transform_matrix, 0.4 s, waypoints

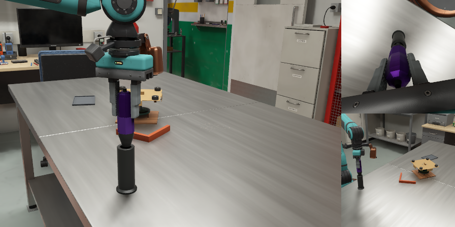R 468 -148 190, 0 0 -100, -64 77 0, 34. Base. Camera 198 -794 398, 49 82 -29, 86 -51 2
matrix: -0.769 -0.640 -0.001 0.468 -0.640 0.769 -0.001 -0.148 0.001 0.000 -1.000 0.190; gripper: 0.034
base: 0.000 0.000 0.000

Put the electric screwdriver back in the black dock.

matrix: -0.769 -0.640 -0.001 0.467 -0.640 0.769 -0.001 -0.148 0.001 0.000 -1.000 0.183; gripper: 0.024
